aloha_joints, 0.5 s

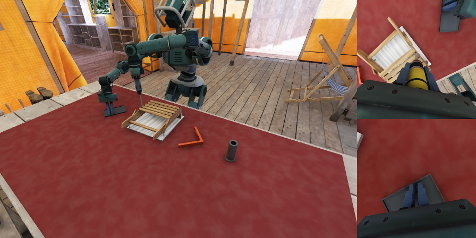R joints 56 34 -58 75 -115 71 -12, 596 -186 19, 26 26 -93, 70 -72 -1, 9. L joints 113 13 -109 79 -66 82 16, 498 29 217, 1 0 -100, -71 -71 0, 34. Torso joints 331. Base. Camera 1087 734 598, -67 -48 -57, -57 82 -2
[1.966, 0.230, -1.896, 1.384, -1.149, 1.433, 0.272, 0.31, 0.982, 0.586, -1.011, 1.302, -2.004, 1.246, -0.218, 0.08, 0.331, 0.000, 0.000, 0.000]

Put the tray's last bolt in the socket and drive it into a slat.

[1.957, 0.231, -1.900, 1.387, -1.155, 1.423, 0.274, 0.00, 0.981, 0.583, -1.012, 1.297, -2.005, 1.243, -0.218, 0.17, 0.330, 0.000, 0.000, 0.000]
